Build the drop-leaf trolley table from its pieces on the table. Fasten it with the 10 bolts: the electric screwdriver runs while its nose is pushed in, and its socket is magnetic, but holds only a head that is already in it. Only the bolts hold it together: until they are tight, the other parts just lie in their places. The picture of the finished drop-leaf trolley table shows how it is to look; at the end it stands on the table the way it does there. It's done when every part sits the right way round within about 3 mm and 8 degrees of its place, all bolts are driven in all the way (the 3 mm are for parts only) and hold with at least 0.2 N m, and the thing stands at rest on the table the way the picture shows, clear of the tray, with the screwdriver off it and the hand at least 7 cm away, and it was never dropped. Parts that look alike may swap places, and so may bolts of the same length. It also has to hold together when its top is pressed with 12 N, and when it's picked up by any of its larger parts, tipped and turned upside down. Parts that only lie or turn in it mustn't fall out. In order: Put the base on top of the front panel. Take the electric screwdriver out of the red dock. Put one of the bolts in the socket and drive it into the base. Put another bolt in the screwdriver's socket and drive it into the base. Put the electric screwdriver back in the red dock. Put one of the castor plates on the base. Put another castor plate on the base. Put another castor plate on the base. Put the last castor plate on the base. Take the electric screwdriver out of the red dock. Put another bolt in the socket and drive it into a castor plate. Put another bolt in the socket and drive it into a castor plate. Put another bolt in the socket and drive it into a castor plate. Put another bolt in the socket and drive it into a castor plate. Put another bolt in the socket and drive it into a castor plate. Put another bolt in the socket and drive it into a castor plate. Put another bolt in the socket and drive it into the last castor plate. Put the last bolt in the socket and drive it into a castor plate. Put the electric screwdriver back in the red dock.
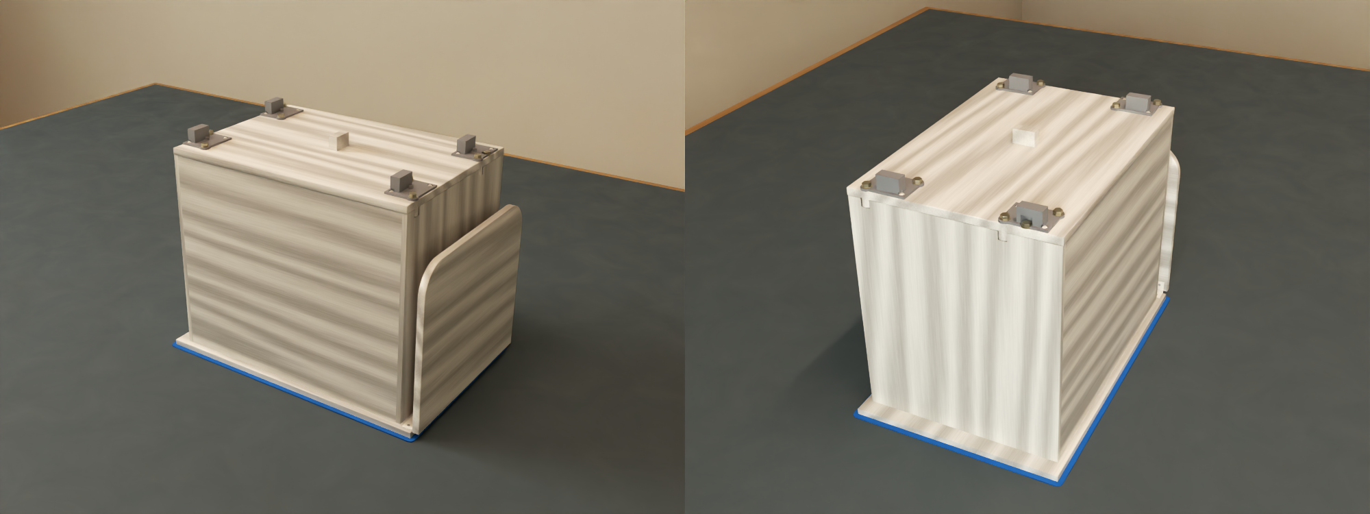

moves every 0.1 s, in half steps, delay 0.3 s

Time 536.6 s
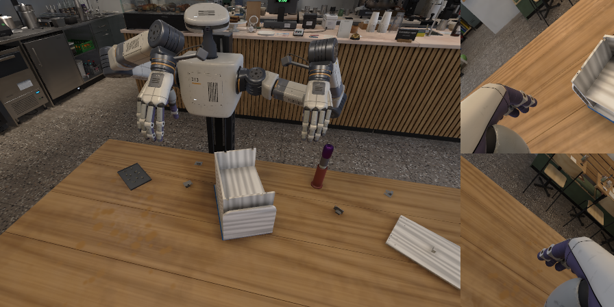C538 R458582383500600500477500403096t515488623i521606624m504606625r487607622l472604602e402562456 L560594400500600500523500597096t515512623i521394624m504394625r487393622l472396602e606605463

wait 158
R500498500 L500498500
R500490500 L500490500e500490500
R500480500 L500480500e500480500
R500468500e500468500 L500468500e501468502
R500458500e500458500 L500460500e501458502
R500450500e500448500 L500450500e501448502
R500442500e497440499 L500442500e501440502
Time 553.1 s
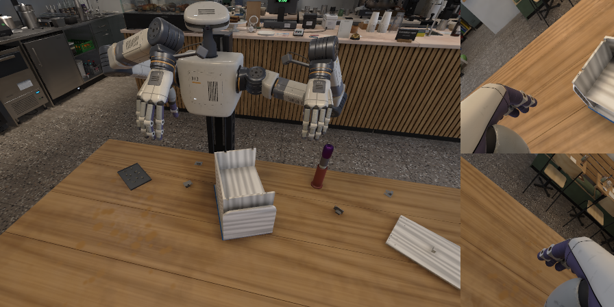C538 R458579383500600500477500403096t515488623i521606624m504606625r487607622l472604602e402558456 L560591400500600500523500597096t515512623i521394624m504394625r487393622l472396602e606602463

R500434500e497434499 L500434500e501432502
R501428502e497428497 L500428500e501428502
R501424502e496422495 L500424500e499424503
R500422500e492416492 L501422502e499420503
